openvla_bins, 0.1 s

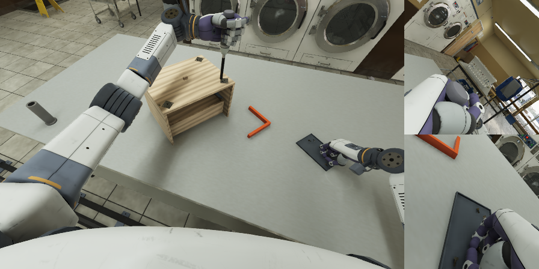R 492 96 658, -2 52 85, -26 -83 50, 0, tips 18 40 105, 19 54 107, 6 45 63, -10 43 57, -22 41 52. L 108 -267 431, 55 68 -49, -84 48 -27, 0, tips 35 -65 102, 21 -39 67, 5 -38 67, -9 -33 63, -22 -31 60. Base. Camera 587, 0 -58 -81

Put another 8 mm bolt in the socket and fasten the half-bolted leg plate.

128 128 128 128 128 128 0 128 128 128 128 128 128 128 128 128 128 128 128 128 128 128 129 128 128 128 128 128 0 128 128 128 128 128 128 128 128 128 128 128 128 128 128 128 128 128 128
